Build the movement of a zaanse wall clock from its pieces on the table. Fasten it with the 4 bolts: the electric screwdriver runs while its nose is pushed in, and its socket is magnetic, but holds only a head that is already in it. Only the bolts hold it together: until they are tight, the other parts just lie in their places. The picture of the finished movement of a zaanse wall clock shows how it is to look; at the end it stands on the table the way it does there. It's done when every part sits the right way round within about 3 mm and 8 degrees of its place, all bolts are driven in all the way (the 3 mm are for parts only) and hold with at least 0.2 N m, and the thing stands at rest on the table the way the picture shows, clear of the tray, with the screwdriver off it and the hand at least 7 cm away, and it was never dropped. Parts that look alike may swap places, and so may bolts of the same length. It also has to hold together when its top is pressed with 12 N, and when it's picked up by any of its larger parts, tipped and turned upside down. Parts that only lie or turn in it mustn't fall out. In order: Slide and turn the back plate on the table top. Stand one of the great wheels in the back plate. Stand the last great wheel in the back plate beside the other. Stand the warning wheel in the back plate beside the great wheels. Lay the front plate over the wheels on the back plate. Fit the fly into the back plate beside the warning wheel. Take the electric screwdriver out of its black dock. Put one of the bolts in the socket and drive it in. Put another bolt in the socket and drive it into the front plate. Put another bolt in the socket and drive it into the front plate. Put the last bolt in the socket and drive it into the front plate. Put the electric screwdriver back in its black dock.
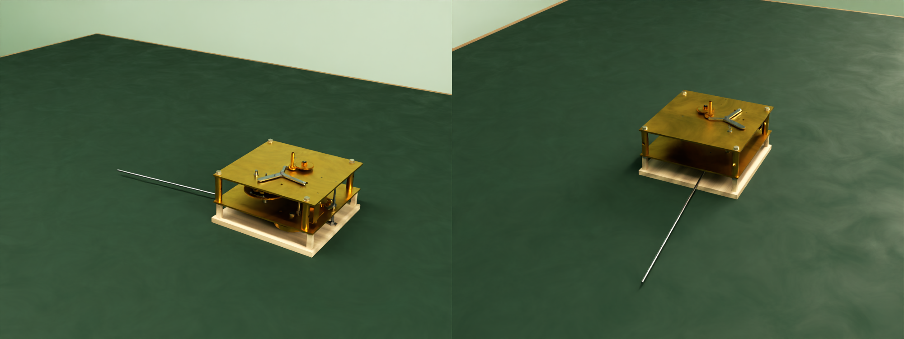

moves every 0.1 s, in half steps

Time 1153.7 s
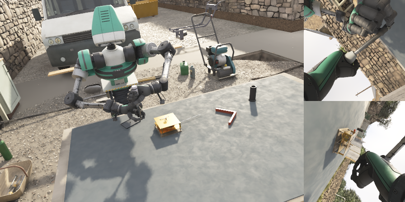C528 R461667508556527421581501558000t518541606i519554608m507544570r490541563l478539557e343655573 L452631495449504414585492448000t535435602i520462568m506463568r491468564l478469561e510598601

Li501494488m499493489
Lr499490491
L500500502
hold
L500502502r498491491
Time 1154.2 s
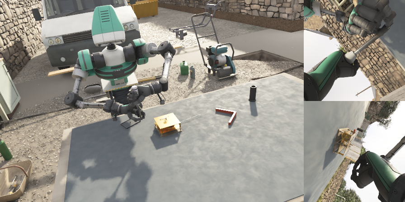C528 R461667508556527422581501558000t518541606i519554608m507544570r490541563l478539557e343655573 L452631495449504414585492448000t535435602i520462568m505463568r491468564l478469561e510598601

hold
Lt499496497i500494488
hold
Ll500489487
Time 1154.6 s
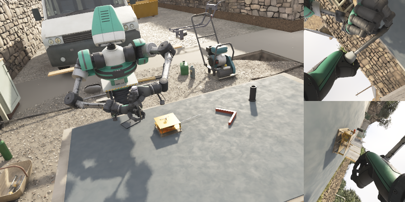C528 R461667508556527422581500558000t518541606i519554608m507544570r490541563l478539557e343655573 L452632495449504414585492448000t535435602i520462568m505463568r491468564l478469561e510599601

hold
hold
hold
hold
Li501494488
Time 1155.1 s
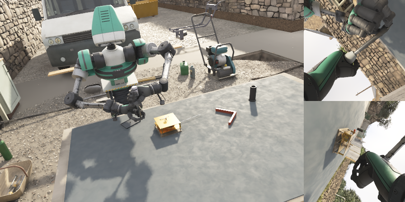C528 R461667508556527421581500558000t518541606i519554608m507544570r490541563l478539557e343655573 L452632495449504414585492448000t535435602i520462568m505463568r491468564l478469561e510599601

hold
Lm500494489l499489487
hold
Lt498496497
Lr500490491
hold
hold
Lt499496498
hold
hold
Rt501500500 Li502494488r499490491
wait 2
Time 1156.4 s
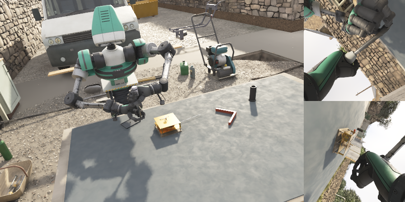C528 R461667508556527421581500558000t518541606i519554608m507544570r490541563l478539557e343655573 L452632495449504414585492448000t535435602i520462568m505463568r491468564l478469561e510599601

Rt499500500
Lr498491491
Lm501493489
Li501494488
hold
hold
Lm500494489
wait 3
L500496502m499494489
L498492501
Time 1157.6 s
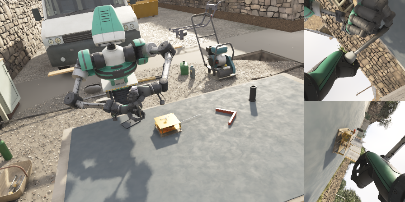C528 R461667508556527421581500558000t517541606i519554608m507544570r490541563l478539557e343655573 L452632495449504414585492448000t535435602i520462568m505463568r491468564l478469561e510599601

L498490500
L500490502r499490491
L500490502i500494488
L500490502
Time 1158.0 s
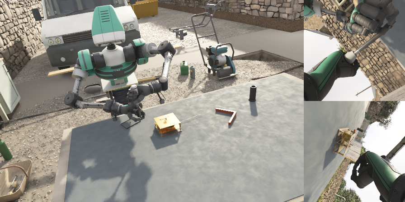C528 R461667508556527421581501558000t517541606i519553608m507544570r490541563l478539557e343655573 L452630495449504414585492448000t535435602i520462568m505463568r491468564l478469561e510598601

Rt500501500 L500490502
L500500502
L500502500
hold
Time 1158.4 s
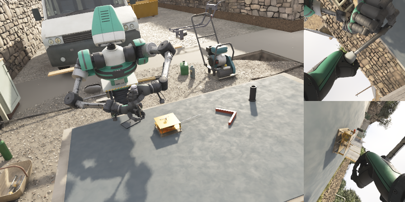C528 R461667508556527421581501558000t517541606i519553608m507544570r490541563l478539557e343655573 L452630495449504414585492448000t535435602i520462568m505463568r491468564l478469561e510598601

Li501494488m500493489
L500498502
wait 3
Lt499496498r500490491
hold
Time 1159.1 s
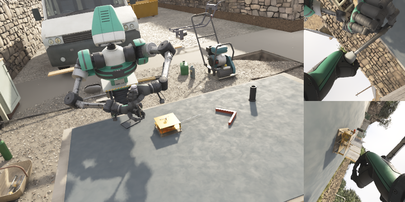C528 R461667508556527422581500558000t517541606i519553608m507544570r490541563l478539557e343655573 L452630495449504414585492448000t535435602i520462568m505463568r491468564l478469561e510598601

hold
hold
Li502494488
Lr499491491
hold
Lm500494489
hold
Lr498491491
Li501494488
Lt499495497
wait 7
Li500494488r499490491
hold
hold
Ll499489487
hold
hold
Li501494488
hold
Lt498496496
hold
Lr500490490
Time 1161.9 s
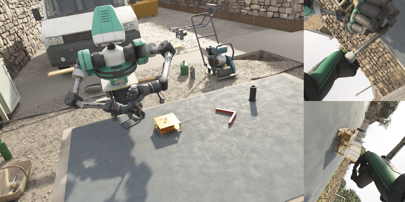C528 R461667508556527422581501558000t517541606i519553608m507544570r490541563l478539557e343655573 L452630495449504414585492448000t535434601i520462568m505463568r491468564l478469561e510598601

Lt499496498
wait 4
Lr499490491
Li502494488
hold
Lt499496498r498491491
hold
hold
hold
Li501494488
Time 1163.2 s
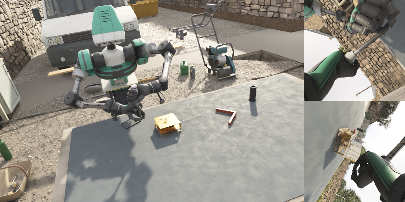C528 R461667508556527422581501558000t517541606i519553608m507544570r490541563l478539557e343655573 L452630495449504414585492448000t535435602i520462568m505463568r491468564l478469561e510598601

hold
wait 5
Lr499490491
hold
hold
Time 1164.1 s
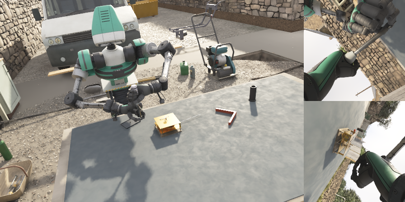C528 R461667508556527422581501558000t517541606i519553608m507544570r490541563l478539557e343655573 L452630495449504414585492448000t535435602i520462568m505463568r491468564l478469561e510598601

Li500494488
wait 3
Lt499495497
Rt501505497i501495497
R497498503t502513492i503488492m500500499r500500499l501501499 L502496500
R492498508t502513491i503488492 L510496502i501494488
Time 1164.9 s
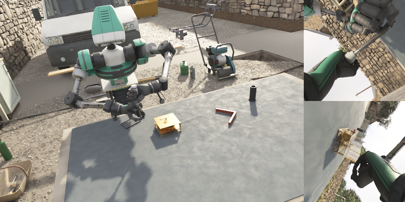C528 R461667508556527422581500558000t518542606i519552607m507544570r490541563l479539557e343655573 L452630495449504414585492448000t535435602i520462568m505463568r491468564l478469561e510598601

R486496515t501507495i501494496m500500501r500500501l501500500 L524496504500496500500
R481494518502504499500t500498499i500502500m500500502r500500502l500500502 L542502505500494500500e526512519
R474490520507508498500t500492501i499507501m500499503r500499503l500499503 L563506506500490500500
R464488520513512499500t500494501i499506501m500500502r500500502l500500502 L581514504502488500500r500490491
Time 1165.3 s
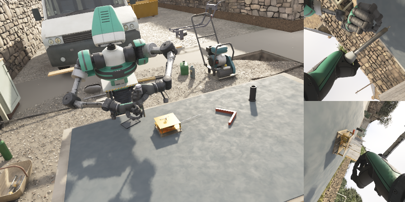C528 R457666511554528421583499556000t518540605i519554607m507543572r490540564l479540558e338656575 L460631496452504412587492452000t535435602i520462568m505463568r491468564l478469561e514600604

R457480516517516498500t500494501i499506501m500500502r500500502l500499501 L594510505500488500500
R450480512522520495500 L599516507500486500500
R445480507526524494500 L603518508500486500500e525512525
R441480504528526495500 L603522508502486500500
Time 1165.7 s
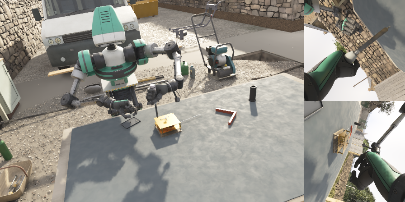C528 R447663514544539419589489544003t517534606i518560608m507543574r490540566l479539559e332659580 L480634497461503408592493460000t535435602i520462568m505463568r491468564l478469561e520603610

R442480502528526497500 L601522509500486502500t498496497i502494488r499491491
R441482504528526497500 L597522508500484502500
R441478504528526495500 L591522507500486500500
R443478504528528495500 L581522506500488500500
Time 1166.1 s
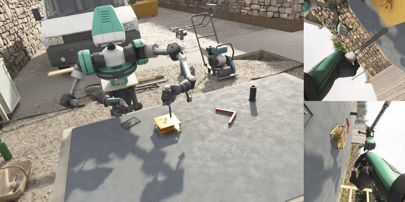C528 R434660514531554422595479523003t517534606i518560608m507543574r490540566l479539559e328661586 L501639498470502405595493470000t535435602i520462568m505463568r491468564l478469561e524607614

R444478502528528497500 L563526506502490500500r498491491
R444480502528526497500 L544526505502492500500
R442478502528526495500 L524524502
R439478503528528495500 L512520501i501494488
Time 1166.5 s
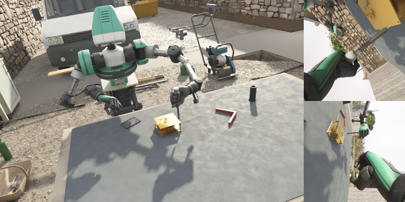C528 R422656515519568429597474501003t517534606i518560608m507543574r490540566l479539559e325661588 L511645499475502403597494475000t535435602i520462568m505463568r491468564l478469561e524611614

R441478506528528495500 L502512499
R441478506528528497500 L500508500t499496498
R441478506530526497500 L500502500
R439480503530526495500
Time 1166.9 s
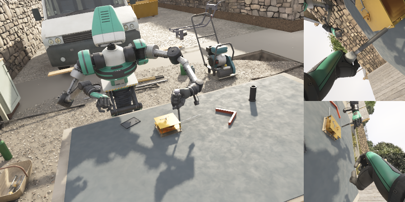C528 R409652516509581442593473477003t517534606i518560608m507543574r490540566l479539559e321659589 L512647499475502403597494475000t535435602i520462568m505463568r491468564l478469561e523613613

R439480503528528495500e491488502
R439482503528528495500
R440482501528526497500 Lr499490491
R439484497530526497500
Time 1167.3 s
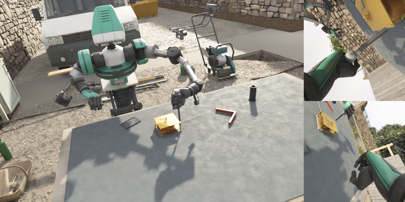C528 R397649517502591458586477454003t517534606i518560608m507543574r490540566l479539559e319656589 L512647499475502403597494475000t535435602i520462568m505463568r491468564l478469561e523613613

R439478495530526497500 Lt499496497
R439476497528526495500
R438478499528526495500
R440480501528526497500 Li500494489
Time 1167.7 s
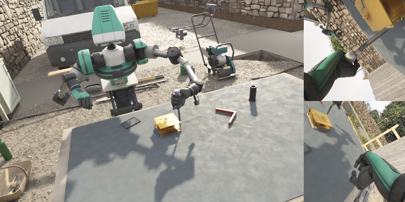C528 R384645517499597477575485436003t517534606i518560608m507543574r490540566l479539559e316653587 L512647499475502403597494475000t535435602i520462568m505463568r491468564l478469561e523613613

R440480499528526497500
R445482498526524496500
R451484498521520497500
R463488501517514498500 Ll500489487
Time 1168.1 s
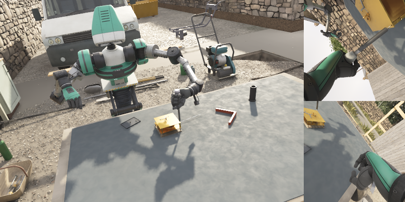C528 R373642517500600495563496422003t517534606i518560608m507543574r490540566l479539559e314649585 L512647499475502403597494475000t535435601i520462568m505463568r491468564l478469561e523613613

R475492502511510499500 Li501494488
R485496502506506500500
hold
Lr500490491
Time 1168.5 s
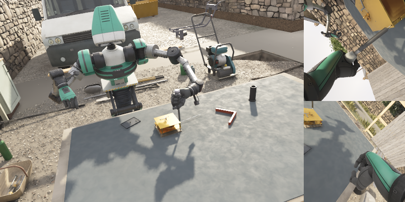C528 R369641518500600501559500419003t517534606i518560608m507543574r490540566l479539559e314647585 L512647499475502403597494475000t535435601i520462568m505463568r491468564l478469561e523613613

hold
hold
Ll499489487
hold
Lr499491491
Lt499496498
Lr498491491
Li501494488
hold
Lm500493489
hold
hold
hold
hold
hold
hold
Li502494488
hold
hold
Lr499490491
hold
hold
Li501494488
hold
Lt498496497
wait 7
Li500494488
Lt499496498
hold
hold
hold
hold
hold
Li501494488
hold
hold
hold
Lr500491490
hold
hold
Ll499489487
L498502500r499490491
Li502494488
hold
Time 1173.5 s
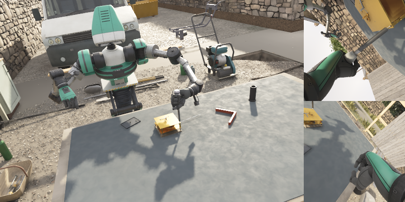C528 R369641518500600500559500419003t517534606i518560608m507543574r490540566l479539559e314647585 L511647499475502403597494475000t535435602i520462568m506463568r491468564l478469561e523613613

hold
L501498502
hold
Lr498491491
L500500502i501494489
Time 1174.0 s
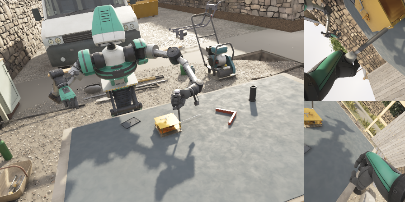C528 R369641517500600500559500419003t517534606i518560608m507543574r490540566l479539559e314647585 L512647499475502403597494475000t535435602i520462568m506463568r491468564l478469561e523613613

L500500500m499493489
hold
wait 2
L500500502
Lr499490491
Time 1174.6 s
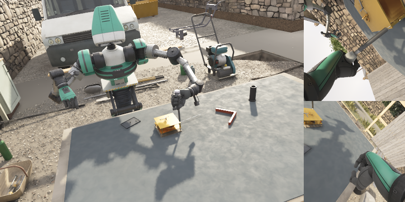C528 R369641517500600500559500419003t517534606i518560608m507543574r490540566l479539559e314647585 L512648499475502403597494475000t535435602i520462568m505463568r491468564l478469561e523613613

L498500500
hold
Li500494488m500493489
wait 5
L500500502i501494488
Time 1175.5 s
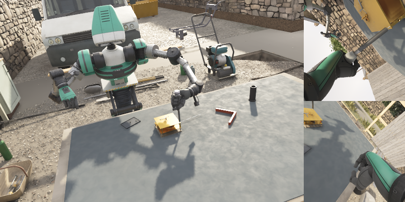C528 R369641517500600500559500419003t517534606i518560608m507543574r490540566l479539559e314647585 L511648499475502403597494475000t535435602i520462568m505463568r491468564l478469561e523614613

L501502502
L501504502
Lm501493489
L500504500
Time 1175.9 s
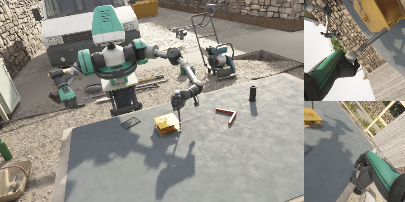C528 R369641517500600500559500419003t517534606i518560608m507543574r490540566l479539559e314647585 L512649499475502403597494475000t535435602i520462568m505463568r491468564l478469561e523614613

L500506500
L500508502
L498510501
L500512500
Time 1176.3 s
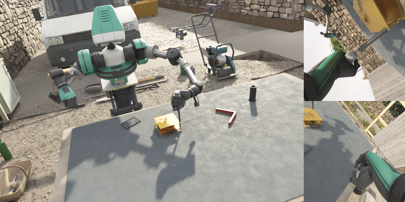C528 R369641518500600500559500419003t517534606i518560608m507543574r490540566l479539559e314647585 L512649499475502403597494475000t535435602i520462568m506463568r491468564l478469561e522615612

Li502494488
L500510502m500494489
Lr500490491
hold
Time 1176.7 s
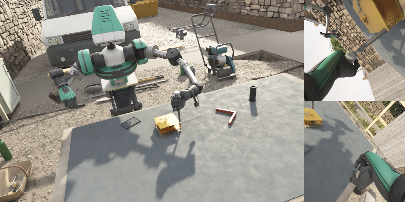C528 R369641518500600500559500419003t517534606i518560608m507543574r490540566l479539559e314647585 L512650499475503403597494475000t535435602i520462568m506463568r491468564l478469561e522615612

hold
Lm499493489
Li501494488
L501510502r499490491
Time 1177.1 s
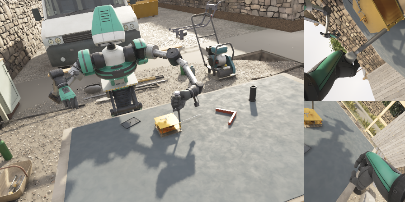C528 R369641518500600500559500419003t517534606i518560608m507543574r490540566l479539559e314647585 L512650499475503403597494475000t535435602i520462568m505463568r491468564l478469561e522615612

hold
hold
hold
hold
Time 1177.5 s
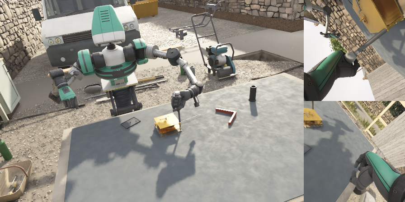C528 R369641518500600500559500419003t517534606i518560608m507543574r490540566l479539559e314647585 L512650499475503403597494475000t535435602i520462568m505463568r491468564l478469561e522615612

Lr498491491
Lm500494489
L500510502
hold
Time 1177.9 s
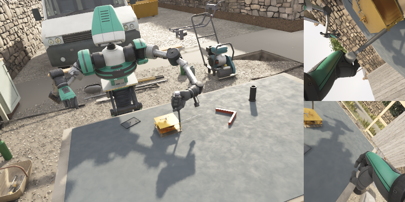C528 R369641518500600500559500419003t517534606i518560608m507543574r490540566l479539559e314647585 L512650499475503403597494475000t535435602i520462568m505463568r490468564l478469561e522615612

hold
Li501494488
L500510502m501493489
Lr499490491
